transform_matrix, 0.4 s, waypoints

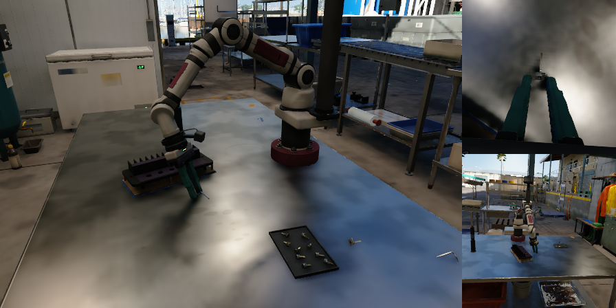R 393 159 14, -26 23 -94, 67 74 0, 21. Camera 518 965 480, -25 -88 -40, -96 29 -2
matrix: -0.696 0.668 -0.263 0.393 0.625 0.744 0.234 0.159 0.352 -0.001 -0.936 0.014; gripper: 0.021

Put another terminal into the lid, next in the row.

matrix: -0.696 0.669 -0.262 0.393 0.626 0.744 0.234 0.159 0.352 -0.001 -0.936 0.013; gripper: 0.017
